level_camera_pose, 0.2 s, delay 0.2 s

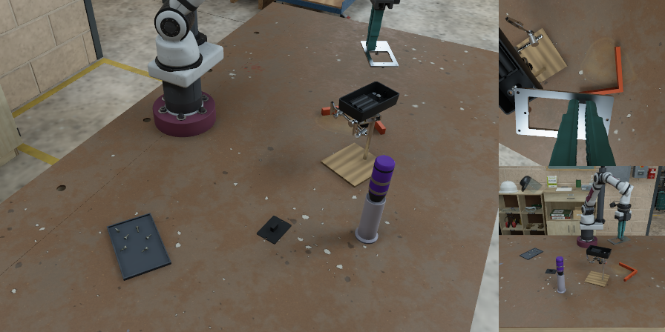R 285 502 1011, 0 100 0, -1 0 100, 7. Camera 767, 0 66 75, 100 -1 0
R571625503500600500499500600007

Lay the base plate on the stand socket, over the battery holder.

R571626486500600500553500585000
